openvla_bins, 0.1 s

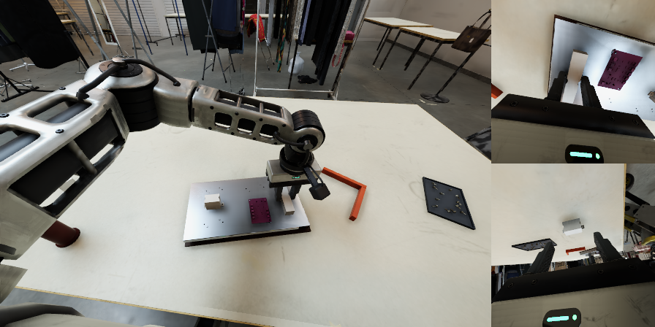R 662 228 270, -62 25 74, -48 63 -61, 75. L 108 87 448, 1 69 72, -99 9 -7, 31. Base. Head 6 46. Camera 429, 0 -69 -72

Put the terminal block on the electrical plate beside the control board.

128 128 128 128 128 128 175 128 128 128 128 128 128 83 128 128 128 128 128
